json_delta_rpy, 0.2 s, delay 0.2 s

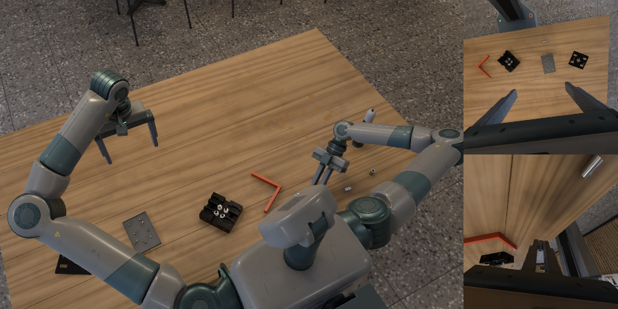R 356 -335 73, -36 62 -70, -93 -30 22, 15. L 560 234 448, 0 0 -100, 0 100 0, 128. Base. Camera -162 278 1403, 50 -26 -83, -45 -90 1

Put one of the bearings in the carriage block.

{"right": {"position": {"x": 11.3, "y": 41.0, "z": 9.2}, "rotation": {"roll": -11.1, "pitch": 7.4, "yaw": -3.4}, "grip": 0.00}}
